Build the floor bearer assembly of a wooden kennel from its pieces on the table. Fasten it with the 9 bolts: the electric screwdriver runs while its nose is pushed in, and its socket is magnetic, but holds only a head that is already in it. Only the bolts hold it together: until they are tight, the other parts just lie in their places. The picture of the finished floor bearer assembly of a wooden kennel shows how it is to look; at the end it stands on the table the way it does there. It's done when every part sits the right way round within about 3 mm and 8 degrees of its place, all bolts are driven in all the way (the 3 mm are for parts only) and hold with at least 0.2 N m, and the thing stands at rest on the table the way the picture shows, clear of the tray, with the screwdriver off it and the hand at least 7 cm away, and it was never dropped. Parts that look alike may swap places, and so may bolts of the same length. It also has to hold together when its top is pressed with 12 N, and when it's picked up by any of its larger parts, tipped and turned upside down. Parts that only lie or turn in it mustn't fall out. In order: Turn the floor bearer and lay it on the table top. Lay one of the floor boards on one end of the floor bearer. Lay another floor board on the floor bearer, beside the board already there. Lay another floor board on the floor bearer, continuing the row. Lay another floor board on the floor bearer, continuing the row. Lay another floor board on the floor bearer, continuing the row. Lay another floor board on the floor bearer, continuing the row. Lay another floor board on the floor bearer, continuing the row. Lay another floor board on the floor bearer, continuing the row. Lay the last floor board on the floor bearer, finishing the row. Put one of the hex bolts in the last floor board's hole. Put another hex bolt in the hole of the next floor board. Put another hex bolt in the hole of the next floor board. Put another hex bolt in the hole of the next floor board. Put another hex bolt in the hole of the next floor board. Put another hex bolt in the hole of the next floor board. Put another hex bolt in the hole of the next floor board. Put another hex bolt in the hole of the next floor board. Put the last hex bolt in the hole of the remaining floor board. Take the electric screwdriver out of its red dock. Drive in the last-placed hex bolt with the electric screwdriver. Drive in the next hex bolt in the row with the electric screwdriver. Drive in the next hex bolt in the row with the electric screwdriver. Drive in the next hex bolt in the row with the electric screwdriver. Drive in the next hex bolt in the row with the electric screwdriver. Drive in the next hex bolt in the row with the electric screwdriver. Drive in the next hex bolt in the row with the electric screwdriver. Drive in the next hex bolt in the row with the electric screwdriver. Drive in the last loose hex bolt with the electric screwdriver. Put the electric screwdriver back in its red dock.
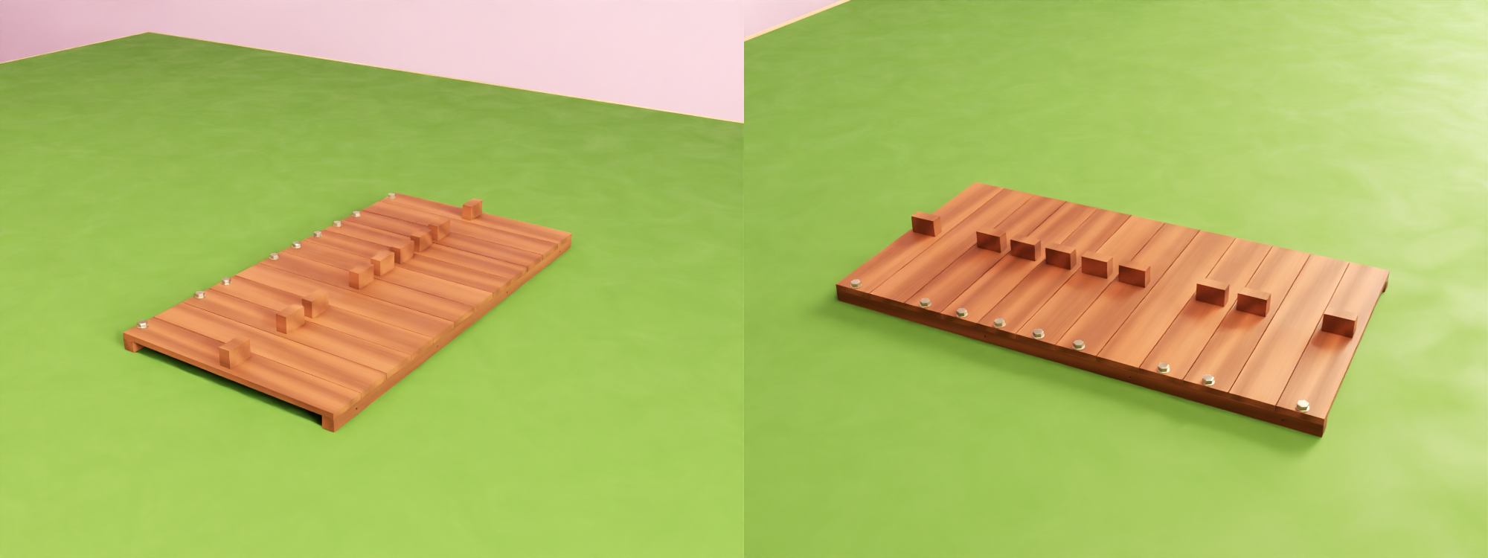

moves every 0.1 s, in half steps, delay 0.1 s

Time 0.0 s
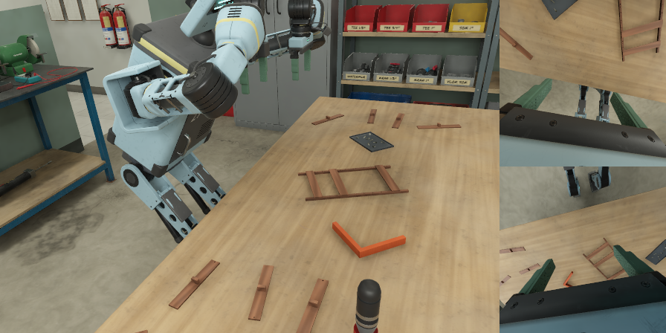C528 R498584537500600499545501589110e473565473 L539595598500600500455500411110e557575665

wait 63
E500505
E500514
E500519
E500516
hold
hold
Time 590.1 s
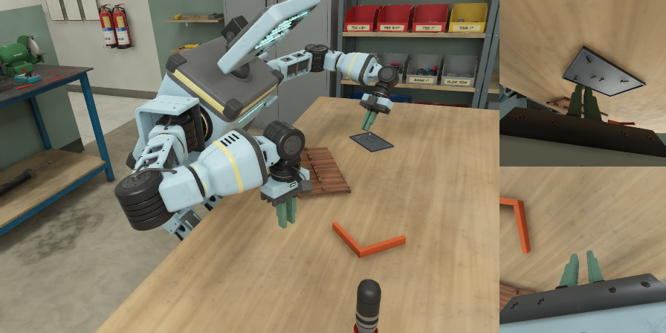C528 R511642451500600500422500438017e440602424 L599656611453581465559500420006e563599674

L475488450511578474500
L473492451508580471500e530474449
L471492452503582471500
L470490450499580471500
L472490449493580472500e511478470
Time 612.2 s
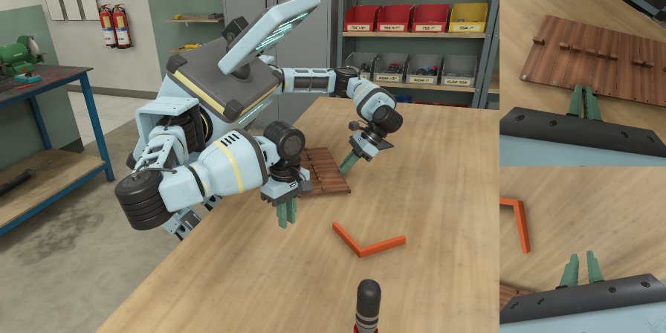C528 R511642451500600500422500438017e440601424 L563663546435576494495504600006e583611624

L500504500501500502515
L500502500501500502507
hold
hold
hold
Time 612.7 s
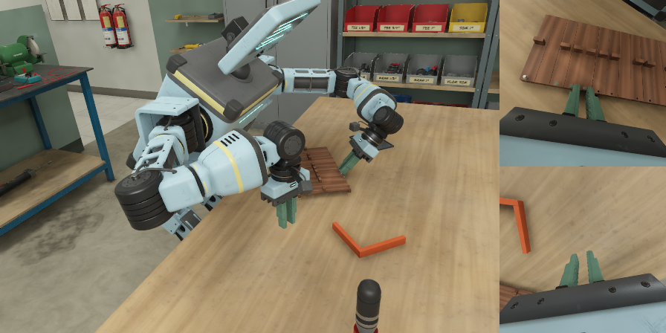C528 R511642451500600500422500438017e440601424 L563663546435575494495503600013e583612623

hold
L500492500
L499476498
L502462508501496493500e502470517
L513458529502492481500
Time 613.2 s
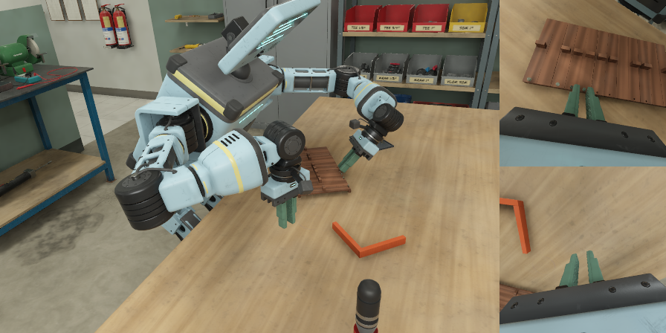C528 R511642451500600500422500438017e440601424 L563661546434575494495503600013e583611624

L526462556503486467500
L536470580507480452500e481444595
Re500502500 L543480597510476441500
L544484601514476439500e467452598
Re502508499 L543492602517474440500
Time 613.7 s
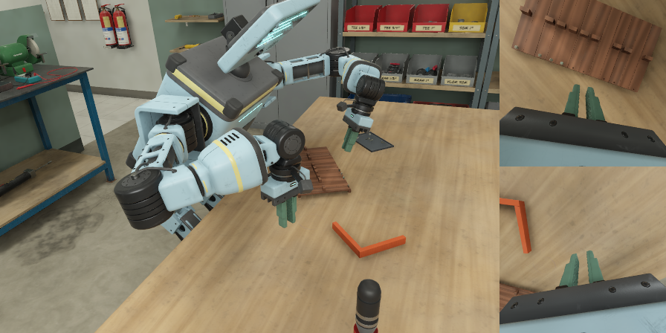C528 R511643451500600500422500438017e440601424 L572652565472595492479503598013e580598643

L544488601518474439500e465470572
Re502510499 L540500605525474443500
L544496603526476442500e473488548
Re502506499 L541508603530476444500
L542504595530476444500e485504523
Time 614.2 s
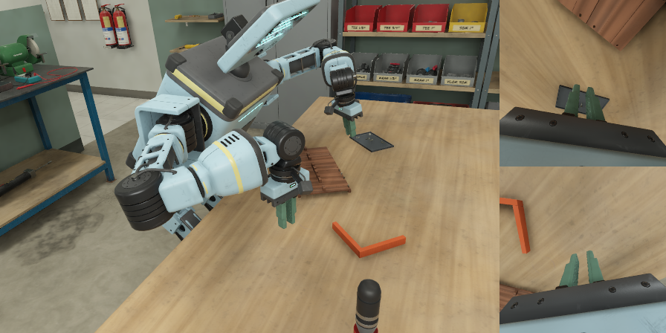C528 R511642451501600500422500438017e440602424 L583651592526596510458501591013e571593663

Re502506499 L535516586528478454500
L525522563523482466500
L516534541516488478500
L507536519509496491500
L502524504
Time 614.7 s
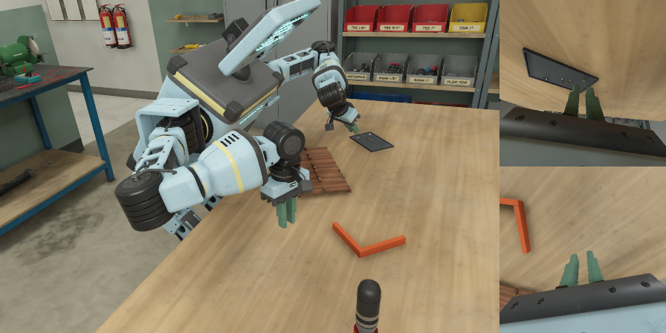C528 R511642451500600500422500438017e440602423 L590657610551579534444501583013e569596666

L500512500
hold
L500500500
hold
hold
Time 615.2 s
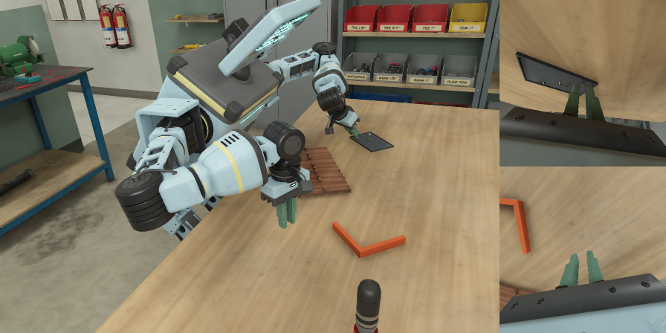C528 R511642451500600500422500438017e440602423 L590659610551579534445500583013e569597666

hold
hold
hold
hold
hold
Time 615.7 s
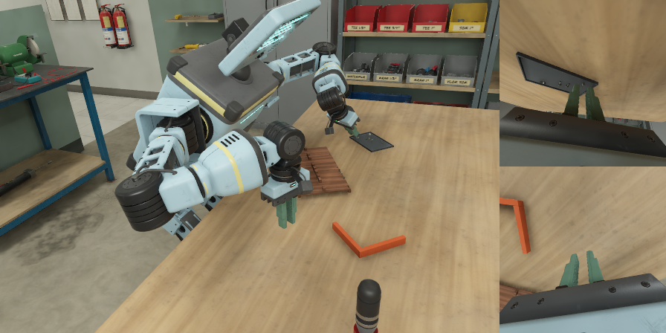C528 R511642451500600500422500438017e440602423 L590659610551579534445500583013e569597665

hold
hold
hold
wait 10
L504502503
L512506510
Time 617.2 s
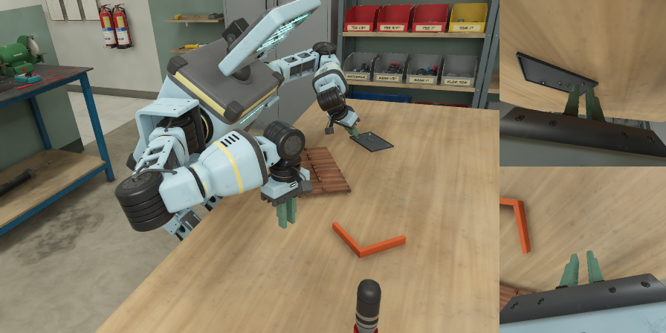C528 R511642451500600500422500438017e440602423 L590659610551579534445500583013e569597665

L519510515
L521514514
L517516512
L510514506
L504512503
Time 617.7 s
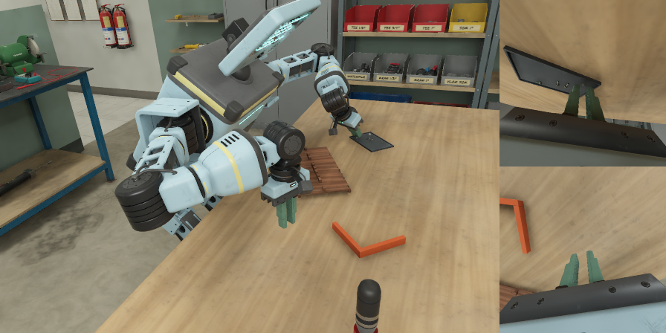C528 R511642451500600500422500438017e440602423 L594662613551579534445500583013e568599669

L500512500
L500510500
hold
hold
L500506500500500500487
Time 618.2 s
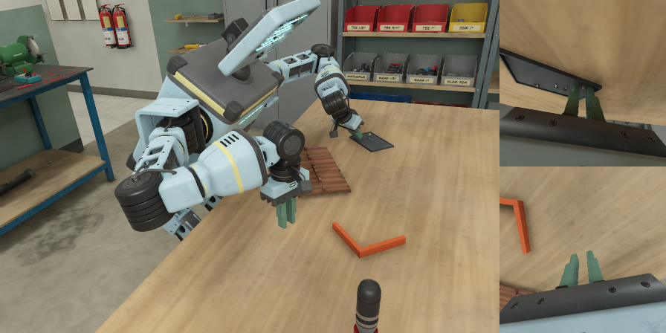C528 R511642451500600500422500438017e440602423 L595664613552579534445500583013e568600668

hold
hold
hold
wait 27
L500496500
L500478500
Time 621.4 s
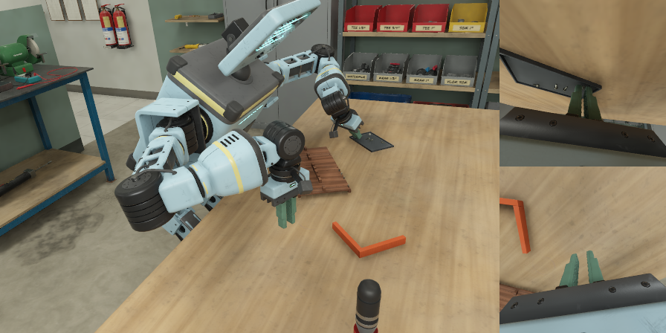C528 R511642451500600500422500438017e440602423 L595664613552578534444500583006e568600668

L498458496499502503500
L495446489496502506500
L484452468489508519500
L467466440480516535500
L457478421474520547500e510474484
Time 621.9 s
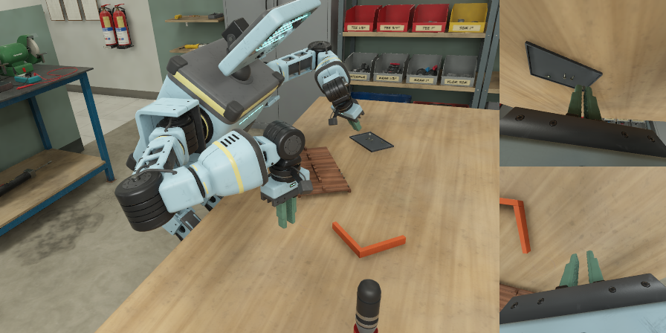C528 R511642451500600500422500438017e440602423 L592653608545585527449500586006e566596670

Re500500500 L456484413474520551500
L455490411475522553500e520484465
L453496412478522554500
L455496411479522556500
L455504411482522558500
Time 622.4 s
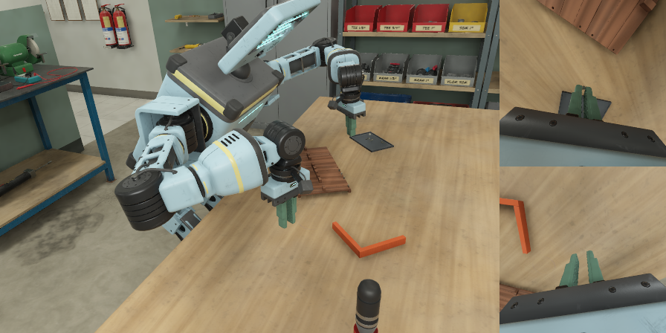C528 R511642451500600500422500438017e440602424 L580650585503600502467499594006e571592662

L456508408484522557500e536514430
L456512410486522556500
L456514413488520556500
L457514416491518554500
L465520430495516543500e521538418
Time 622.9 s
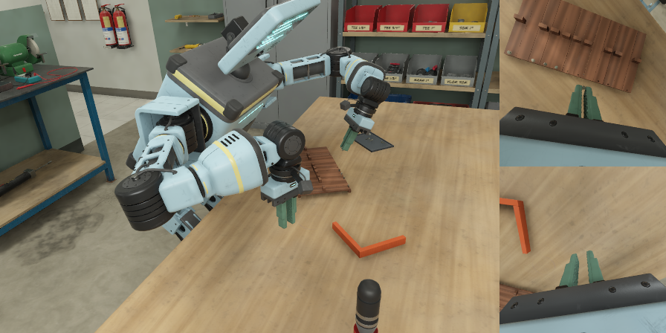C528 R511642451500600500422500438017e440602424 L568652561452587495487499599006e580597642

L475528450496512531500
L484530472498506519500
L493526490499502507500
L499518498
L501510502
